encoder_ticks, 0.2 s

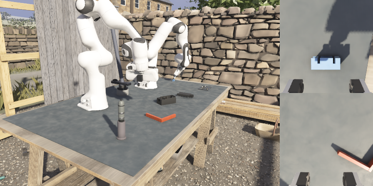R joints -7 -24 16 166 32 44 -121, 378 -288 192, -6 25 -97, 97 26 1, 40. L joints -19 30 -48 143 1 30 -58, 148 773 53, -43 -6 -90, -15 99 0, 55. Camera 1057 -1378 490, -52 81 -27, 84 54 2
1972,1773,2235,3932,2410,2551,670,40,1835,2385,1502,3678,2059,2393,1387,55

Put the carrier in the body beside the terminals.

1972,1772,2235,3932,2409,2551,671,40,1830,2382,1505,3679,2063,2392,1383,55
